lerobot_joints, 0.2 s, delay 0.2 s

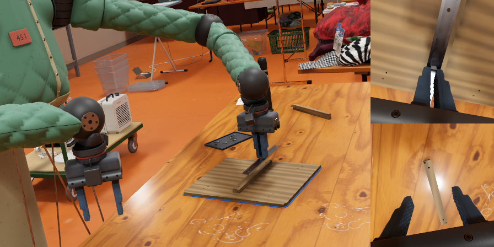R joints 51 74 -71 128 -110 81 -65, 549 -382 150, 0 0 -100, 88 48 0, 60. L joints 65 41 -87 100 69 -80 -40, 744 157 67, 0 1 -100, -98 19 0, 7. Torso joints 766. Camera 1191 -1274 635, -41 87 -29, 91 38 -15
{"right_j1.pos": 50.7, "right_j2.pos": 74.3, "right_j3.pos": -71.0, "right_j4.pos": 127.7, "right_j5.pos": -110.1, "right_j6.pos": 81.0, "right_j7.pos": -65.3, "right_grip.pos": 54, "left_j1.pos": 65.3, "left_j2.pos": 40.7, "left_j3.pos": -87.0, "left_j4.pos": 100.1, "left_j5.pos": 68.5, "left_j6.pos": -80.5, "left_j7.pos": -39.7, "left_grip.pos": 6, "t1.pos": 766.1}

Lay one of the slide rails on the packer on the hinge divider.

{"right_j1.pos": 50.7, "right_j2.pos": 74.2, "right_j3.pos": -71.0, "right_j4.pos": 127.7, "right_j5.pos": -110.1, "right_j6.pos": 81.0, "right_j7.pos": -65.2, "right_grip.pos": 54, "left_j1.pos": 63.7, "left_j2.pos": 38.4, "left_j3.pos": -87.5, "left_j4.pos": 101.2, "left_j5.pos": 66.2, "left_j6.pos": -80.1, "left_j7.pos": -36.0, "left_grip.pos": 0, "t1.pos": 766.1}
